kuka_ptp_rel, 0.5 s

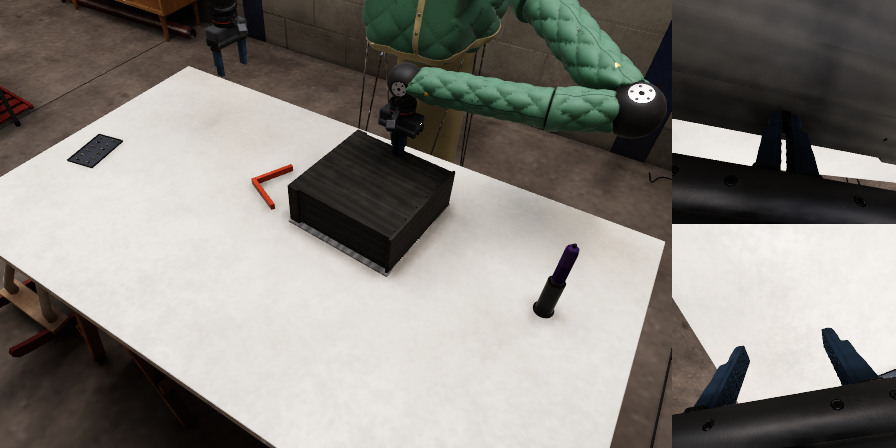R joints 117 69 -122 132 -88 78 -25, 562 -332 1042, 0 1 -100, 100 -9 0, 76. L joints 71 54 -92 138 69 -87 -101, 487 166 900, 0 0 -100, -9 -100 0, 7. Torso joints 718. Base. Camera 1524 628 1758, -59 -38 -71, -54 84 0

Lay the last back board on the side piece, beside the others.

R: PTP_REL {A1 0.01, A2 0.05, A3 0.00, A4 0.03, A5 -0.01, A6 0.01, A7 -0.01}
L: PTP_REL {A1 0.13, A2 0.02, A3 0.16, A4 0.08, A5 0.42, A6 -0.12, A7 0.09}
L: GRIP(28.5)
